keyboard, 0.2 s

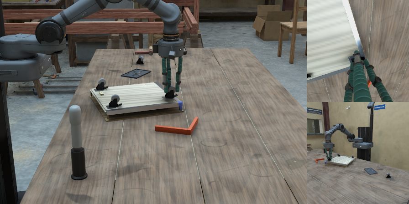R 68 561 1785, 1 100 1, 73 -1 69, 37. Base. Camera 649, 0 33 94, 100 1 0

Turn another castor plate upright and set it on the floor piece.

> d1 f4 s2 x8
